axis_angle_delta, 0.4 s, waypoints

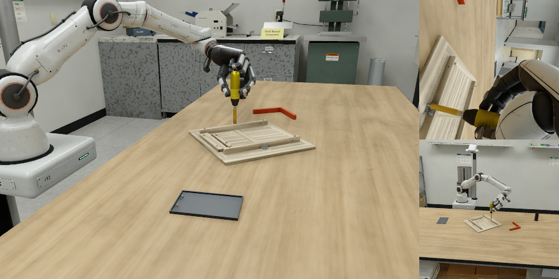R 589 437 902, 17 -79 -59, 98 20 2, 25, tips 22 44 176, 33 91 178, 10 90 178, -14 61 79, -32 60 72. Base. Camera 858 -742 1167, -28 90 -34, 96 29 -1

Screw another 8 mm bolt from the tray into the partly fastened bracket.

position: 0.0 0.0 -0.3; gripper: 1.0; thumb: 0.3 3.4 -1.3; index: -0.3 -1.7 -0.6; middle: -0.2 -1.8 -0.8; ring: 0.0 0.0 0.0; little: 0.1 0.0 0.0
base: 0.0 0.0 0.0
